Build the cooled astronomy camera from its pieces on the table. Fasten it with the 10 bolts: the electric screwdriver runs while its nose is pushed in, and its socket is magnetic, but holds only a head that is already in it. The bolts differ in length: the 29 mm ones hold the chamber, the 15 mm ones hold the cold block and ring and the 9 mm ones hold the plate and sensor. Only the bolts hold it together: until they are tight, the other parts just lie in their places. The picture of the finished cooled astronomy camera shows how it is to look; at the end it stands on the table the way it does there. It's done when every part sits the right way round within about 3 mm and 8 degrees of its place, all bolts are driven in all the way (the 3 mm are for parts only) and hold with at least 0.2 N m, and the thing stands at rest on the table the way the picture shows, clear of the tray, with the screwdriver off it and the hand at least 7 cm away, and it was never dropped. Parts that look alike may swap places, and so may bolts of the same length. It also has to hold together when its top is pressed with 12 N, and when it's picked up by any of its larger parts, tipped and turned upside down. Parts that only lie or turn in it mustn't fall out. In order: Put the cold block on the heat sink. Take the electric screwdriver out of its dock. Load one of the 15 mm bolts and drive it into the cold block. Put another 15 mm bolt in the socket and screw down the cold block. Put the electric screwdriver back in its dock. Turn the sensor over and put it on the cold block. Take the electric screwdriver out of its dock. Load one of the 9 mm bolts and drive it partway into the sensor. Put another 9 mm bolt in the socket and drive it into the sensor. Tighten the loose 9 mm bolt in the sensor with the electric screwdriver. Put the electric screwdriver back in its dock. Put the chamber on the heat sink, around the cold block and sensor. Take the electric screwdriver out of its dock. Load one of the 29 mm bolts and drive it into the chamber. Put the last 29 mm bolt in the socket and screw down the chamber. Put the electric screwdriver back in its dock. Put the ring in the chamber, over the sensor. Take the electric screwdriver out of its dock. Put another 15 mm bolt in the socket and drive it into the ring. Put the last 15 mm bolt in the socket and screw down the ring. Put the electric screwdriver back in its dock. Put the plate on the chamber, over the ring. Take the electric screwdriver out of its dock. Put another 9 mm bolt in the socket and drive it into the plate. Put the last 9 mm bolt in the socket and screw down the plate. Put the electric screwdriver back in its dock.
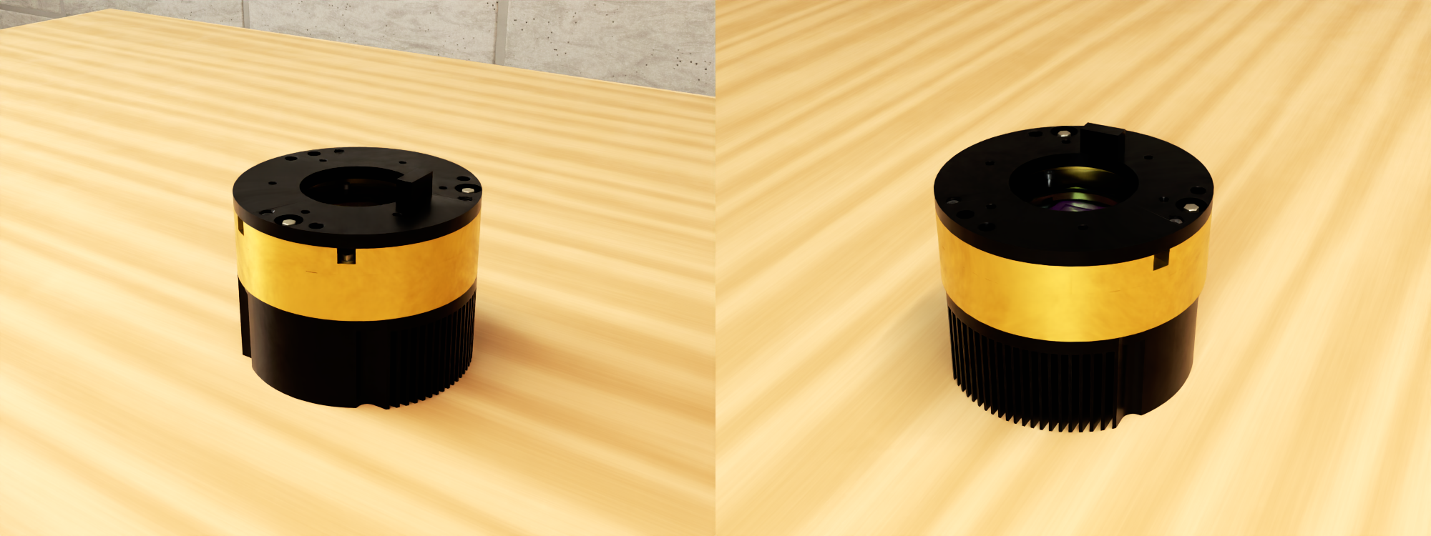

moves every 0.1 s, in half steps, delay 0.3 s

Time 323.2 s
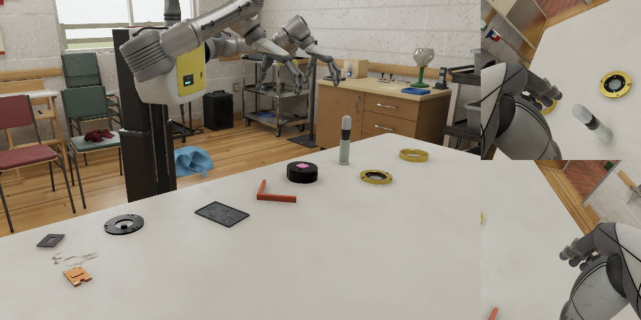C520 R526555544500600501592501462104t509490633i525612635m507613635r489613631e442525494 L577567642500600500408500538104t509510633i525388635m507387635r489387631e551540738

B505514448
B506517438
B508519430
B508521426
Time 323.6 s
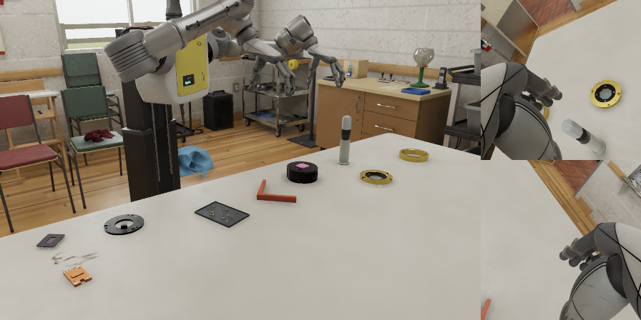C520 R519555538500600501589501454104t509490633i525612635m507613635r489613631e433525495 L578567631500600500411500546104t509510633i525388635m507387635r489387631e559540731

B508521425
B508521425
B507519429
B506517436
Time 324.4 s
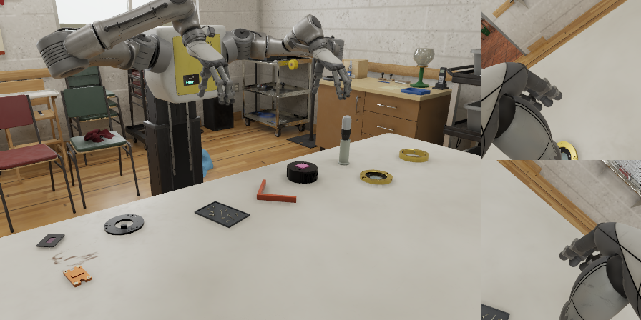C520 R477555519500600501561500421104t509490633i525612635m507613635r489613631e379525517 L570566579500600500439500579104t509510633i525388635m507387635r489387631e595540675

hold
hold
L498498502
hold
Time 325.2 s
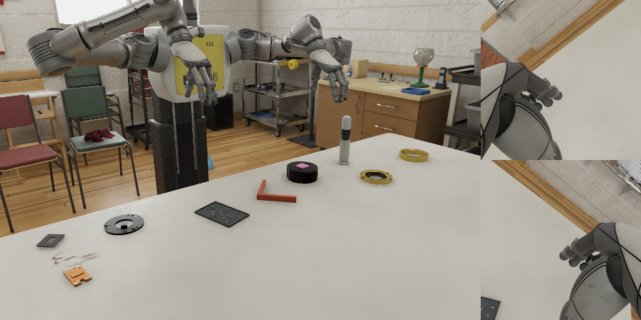C520 R471555517500600501557501418104t509490633i525612635m507613635r489613631e373525522 L567567572500600500443500582104t509510633i525388635m507387635r489387631e598540667

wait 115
Ri498500500m499486499r500495501
Ri495500500m498458489r499471498
Ri493500500m499440463r499437474
Ri494500499m501451449r501438447
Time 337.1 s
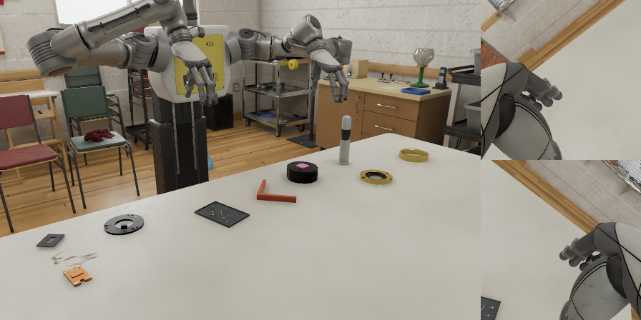C520 R471555518500600501557501418104t509490633i525612635m507612635r489613631e373525522 L567567572500600500443500582104t509510633i525388635m507387635r489387631e598540667

Rm502476458r505465447
Rm501495479r503493467
Rr499499488
Rr500499495
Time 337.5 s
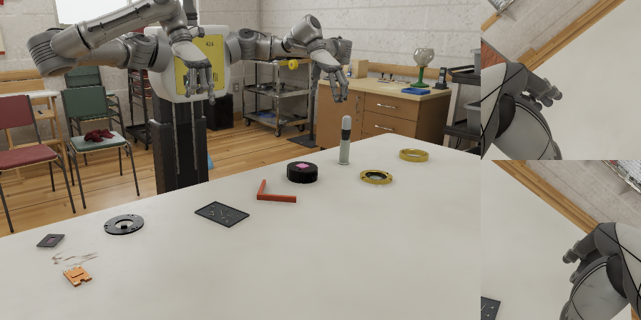C520 R471555518500600501557501418072t509490633i517609635m506548587r490544585e373525522 L567567572500600500443500582104t509510633i525388635m507387635r489387631e598540667

hold
hold
hold
hold
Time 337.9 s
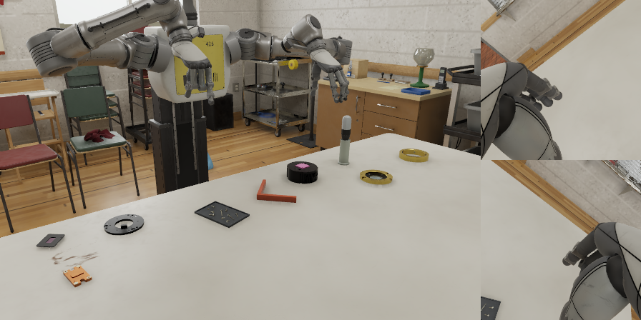C520 R471555518500600501557501418071t509490633i517608636m506547581r490543572e373525522 L567567572500600500443500582104t509510633i525388635m507387635r489387631e598540667

R501500508502500498500
R504504515509500497500
R509508524515498494500e500506500
R511510532522498491500
R514510543528498490500e498506500
R518510551534500487500e496506501
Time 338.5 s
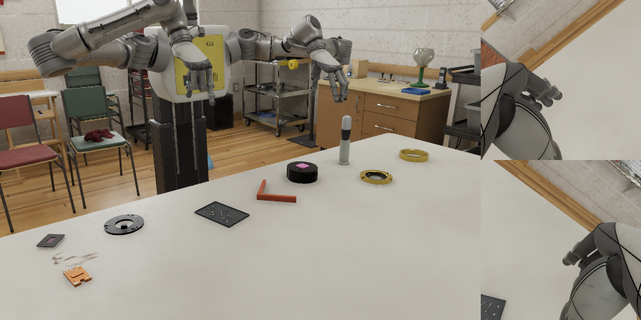C520 R472556520502600507557504418071t509490633i517608636m506547581r490543572e373526522 L567567572500600500443500582104t509510633i525388635m507387635r489387631e598540667

R521508560541502484500e494510501
R522504564549504481500e494516501
R526492567558506479500e491512503
R528484569566512478500e491516503 Le500504498
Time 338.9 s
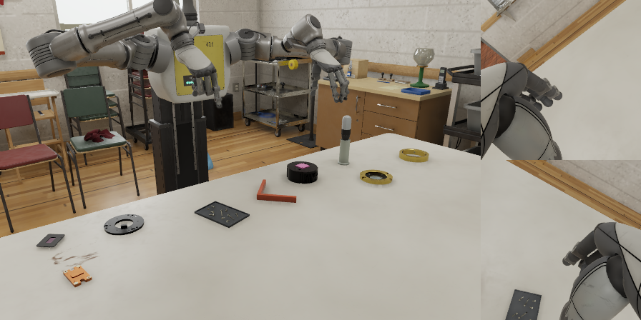C520 R476558532511595530558518421071t509490633i517608636m506547581r490543572e372527522 L567567573500600500443500582104t509510633i525388635m507387635r489387631e598541667

R530472565572518479500e491520503
R534456552578522478500e491522505
R539438536585528477500e489520504 Le501500496
R540432516592536480500e487522506
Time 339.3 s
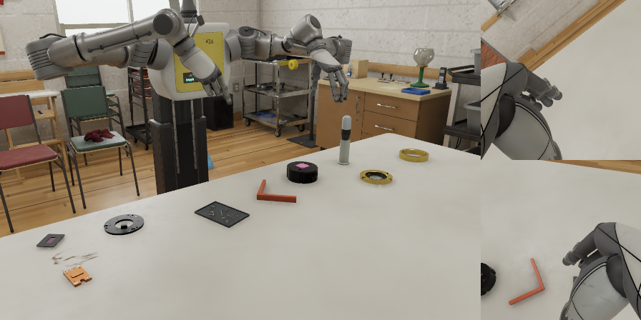C520 R482555545525574562557541429071t509490633i517608636m506547581r490543572e371528522 L567567573500600500443500582104t509510633i525388635m507387635r489387631e598539667

R541428484598544483500e487526506 Le501508494
R542424448604550484500e485522508
R538438413607556486500e485530508
R533454376611564491500e485524508
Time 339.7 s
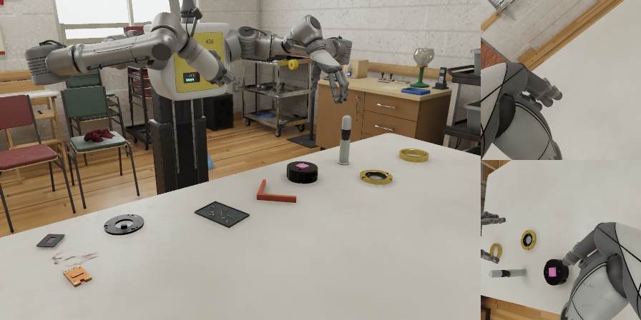C520 R493537551554512583550575456071t509490633i517608636m506547581r490543572e368532524 L567566572500600500443500582104t509510633i525388635m507387635r489387631e598539667

R522486342614570495500e485528508
R505518313617574500500e482524509
R483564297619578504500e482524509
R457612293618584508500
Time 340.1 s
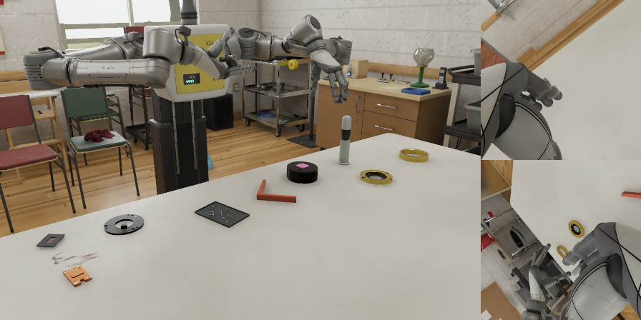C520 R501526529579461547546589497071t509490633i517608636m506547581r490543572e365535525 L567567572500600500443500582104t509510633i525388635m507387635r489387631e598540667

R429658303620588512500
R398684322617588514500
R368666336605588512500e482494509
R345606340586586507500
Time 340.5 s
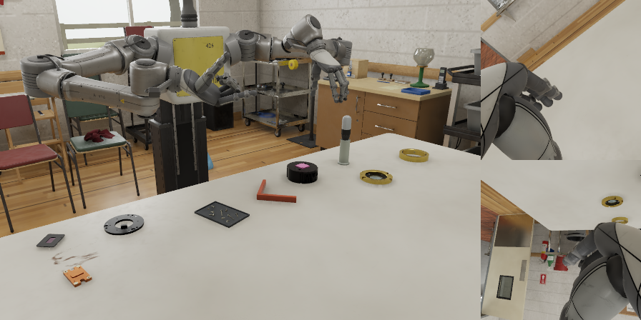C520 R494548477580467450556569545071t509490633i517608636m506547581r490543572e360542528 L567566572500600500443500582104t509510633i525388635m507387635r489387631e598541667

R329554352573582501500e485460506
R323520374564580494500 Le500496500
R323512404563576487500e484460510
R331506431561572483500 Le498498498
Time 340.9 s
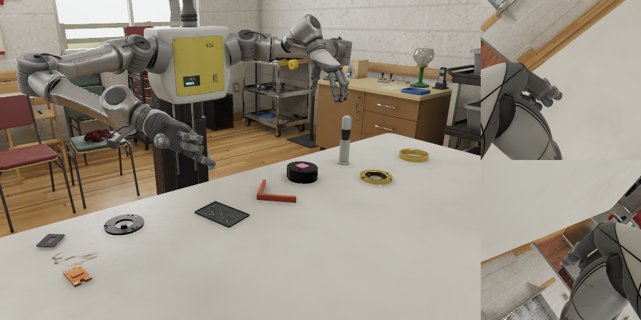C520 R461575440536519409582540540071t509490633i517608636m506547581r490543572e356537530 L567567572500600500443500582104t509510633i525388635m507387635r489387631e598541667

R344506460560568481500
R361500481558562477500
R379490497555556472500
R399484515551550469500e490464511
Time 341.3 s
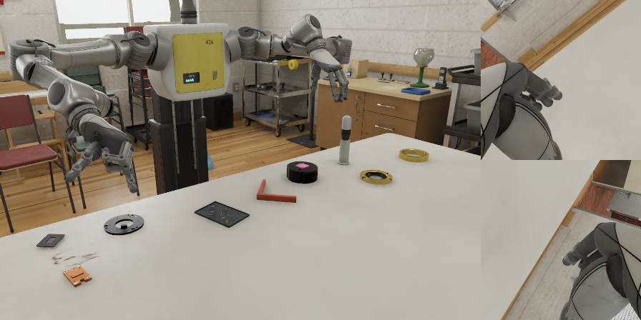C520 R424580425495558419598518506071t509490633i517608636m506547581r490543572e351528533 L567567572500600500443500582104t509510633i525388635m507387635r489387631e598540667

R417478524549544469500
R437472529546538467500e493474509
R451468531542532466500
R463466533540528466500
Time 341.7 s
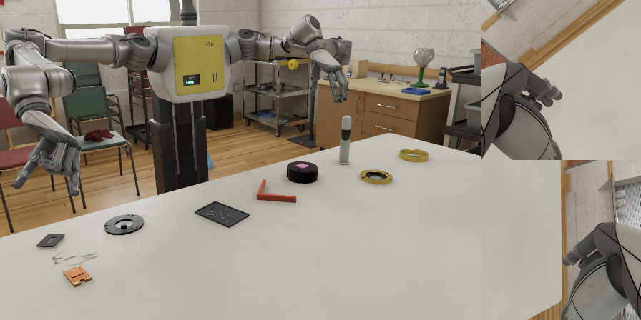C520 R401579427487586451596500473071t509490633i517608636m506547581r490543572e348521536 L567567572500600500443500582104t509510633i525388635m507387635r489387631e598541667

R476472537542528466500e499488504
R493486535547530469500
R503502531546528479500
R507512523539524486500
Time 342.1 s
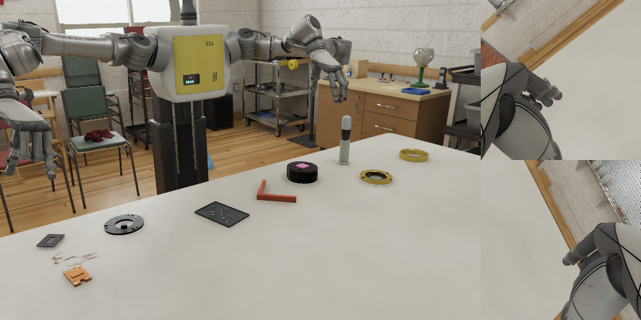C520 R394574434500597477588488453071t509490633i517608636m506547581r490543572e345517539 L567567572500600500443500582104t509510633i525388635m507387635r489387631e598540667

R505512519532518491500e512518486
R505510517525514494500
R502508514519512497500
R502504512512508498500
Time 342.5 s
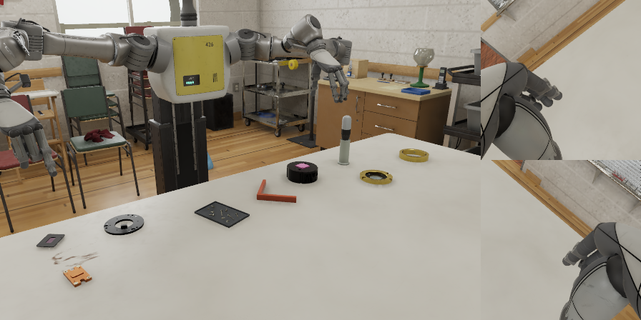C520 R395575441515599508574494433071t509490633i517608636m506547581r490543572e347518537 L567567572500600500443500582104t509510633i525388635m507387635r489387631e598540667

R503498507506504499500
R501498504
hold
hold
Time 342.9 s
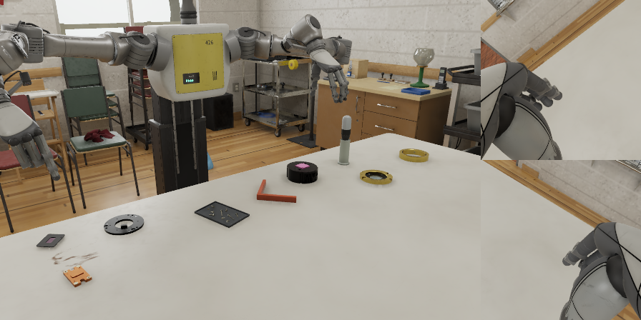C520 R395577443518597517570500428071t509490633i517608636m506547581r490543572e347518536 L567567572500600500443500582104t509510633i525388635m507387635r489387631e598540667

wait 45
Rt500503501i499502500
R501504504t501507501i499498500
R501512504t501508501i499496500
R501526504t501509500i500493500
R502538502t501509500
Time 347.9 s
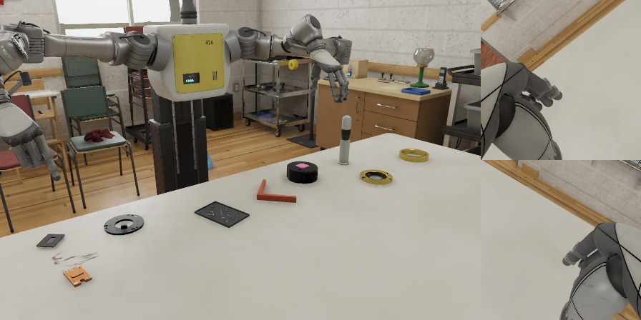C520 R395577443517597517570500428071t509490633i517608636m506547581r490543572e348519536 L567566572500600500443500582104t509510633i525388635m507387635r489387631e598540667

R502550502t501509499i500494500 L501496506
R502556502t502510496i500492499 L503492509500500502500
R501558504t502510493i500490496 L503476519497498504500
R501556504t501506494i500489492 L506460529495498507500
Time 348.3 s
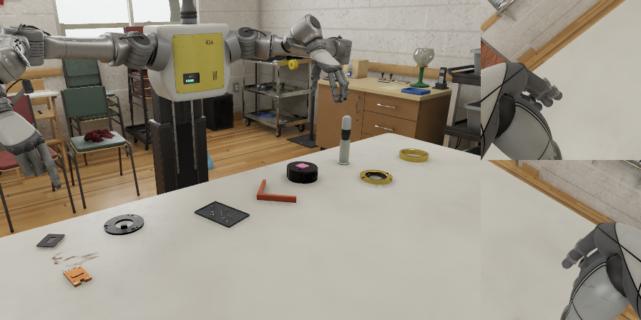C520 R396582444517597517570500428057t511501634i516601636m506547581r490543572e348521536 L567566572500600500443500582104t509510633i525388635m507387635r489387631e598540667

R501554506t501505493i500490490 L507442544492498511500
R499556506t501504495i500491492 L510428556490496515500
R501556504t502507496i501491496 L512424569487496518500
R501560504t501509498i501490499e518532487 L514426579485496520500
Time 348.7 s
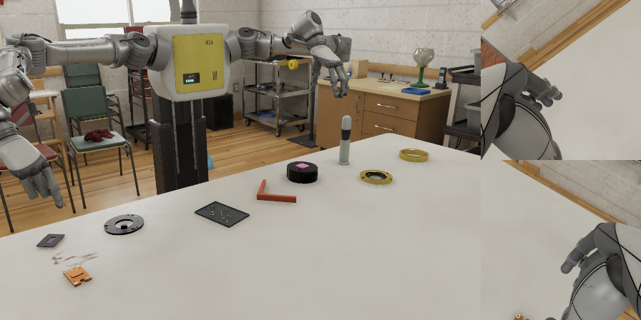C520 R396597443518597518570500428037t513514628i516587630m506547581r490543572e349528534 L567560576496600498442500582104t509510633i525388635m507387635r489387631e599535675

R499558504t501508499i501490500 L517436588484494524500
R499554504t501506499i501494499 L518448592484494526500
R499536504t501504500i501495500 L510466564489496517500e469462598
Rt501505500 Le495518519
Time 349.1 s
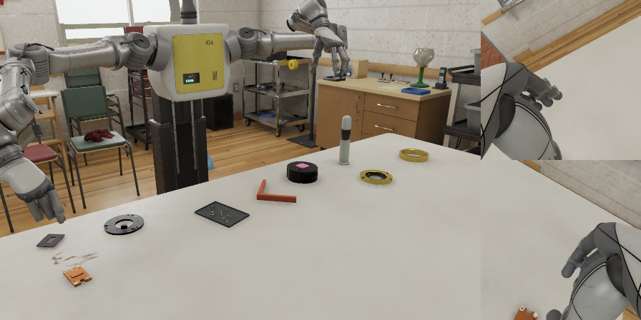C520 R396608444518597518570500428025t515521623i517577624m506547581r490543572e351533533 L569547588486598489440501580104t509510633i525388635m506387635r489387631e598528691

Le514558472
Rt501505500 Le519572458
R502502500t500504499i500494498m500500499r500500499 L504496515497500504500e508558485
R501524506t501510497i502487495m500500497r500500497 L506498552492498513500e484546548
